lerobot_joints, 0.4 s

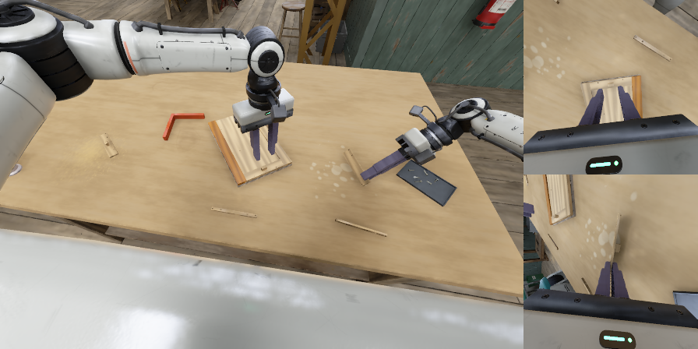R joints 74 46 -93 55 -52 83 -21, 498 -269 31, -23 59 -77, 28 -72 -63, 4. L joints 94 19 -99 86 95 -81 101, 484 52 108, -1 -2 -100, -57 82 -1, 35. Torso joints 324. Base. Camera 140 10 520, 54 8 -84, 14 -99 0
{"right_j1.pos": 74.2, "right_j2.pos": 45.5, "right_j3.pos": -93.0, "right_j4.pos": 54.5, "right_j5.pos": -52.0, "right_j6.pos": 83.2, "right_j7.pos": -20.5, "right_grip.pos": 3, "left_j1.pos": 93.8, "left_j2.pos": 18.7, "left_j3.pos": -99.3, "left_j4.pos": 85.9, "left_j5.pos": 95.2, "left_j6.pos": -81.5, "left_j7.pos": 101.3, "left_grip.pos": 27, "t1.pos": 324.2, "forward.pos": 0.0, "left.pos": 0.0, "turn_left.pos": 0.0}

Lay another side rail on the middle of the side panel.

{"right_j1.pos": 77.5, "right_j2.pos": 51.5, "right_j3.pos": -90.1, "right_j4.pos": 71.4, "right_j5.pos": -57.0, "right_j6.pos": 77.8, "right_j7.pos": -28.6, "right_grip.pos": 0, "left_j1.pos": 91.1, "left_j2.pos": 25.8, "left_j3.pos": -95.1, "left_j4.pos": 87.0, "left_j5.pos": 101.1, "left_j6.pos": -79.8, "left_j7.pos": 99.0, "left_grip.pos": 27, "t1.pos": 324.2, "forward.pos": 0.0, "left.pos": 0.0, "turn_left.pos": 0.0}
